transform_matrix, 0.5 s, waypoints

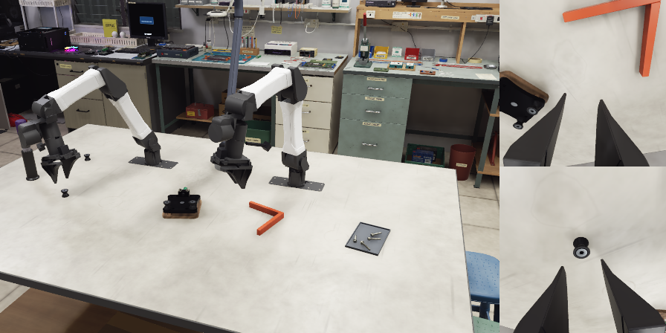R 409 -459 67, 7 27 -96, -96 26 0, 44. L 353 189 125, 15 -13 -98, 65 76 0, 40. Camera 1578 656 777, -86 -30 -41, -33 94 -1
right matrix: -0.255 -0.964 0.072 0.409 -0.925 0.265 0.273 -0.459 -0.282 0.003 -0.959 0.067; gripper: 0.044
left matrix: -0.743 0.652 0.154 0.353 0.637 0.759 -0.135 0.189 -0.205 -0.002 -0.979 0.125; gripper: 0.040

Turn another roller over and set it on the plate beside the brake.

right matrix: -0.243 -0.966 0.082 0.410 -0.927 0.257 0.274 -0.459 -0.286 -0.009 -0.958 0.062
left matrix: -0.742 0.652 0.154 0.353 0.638 0.758 -0.135 0.189 -0.205 -0.002 -0.979 0.125
